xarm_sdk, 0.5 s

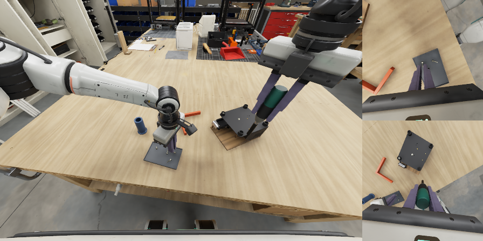R 389 -229 267, 0 0 -100, -75 -67 0, 30. L 408 38 35, 0 1 -100, -87 49 1, 8. Base. Head 0 48. Camera 149 0 501, 67 0 -74, 0 -100 0
right.set_servo_cartesian([388.6, -229.5, 266.8, -179.8, -0.2, -48.2])
right.set_gripper_position(199)
left.set_servo_cartesian([408.2, 38.0, 34.7, 179.6, 0.2, -119.4])
left.set_gripper_position(52)
base.move(0.0, 0.0, 0.0)
head.move(-0.1, 48.0)

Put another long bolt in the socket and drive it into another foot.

right.set_servo_cartesian([388.5, -229.4, 267.6, -179.8, -0.2, -48.2])
right.set_gripper_position(0)
left.set_servo_cartesian([408.1, 38.9, 15.3, 179.6, 0.2, -119.4])
left.set_gripper_position(59)
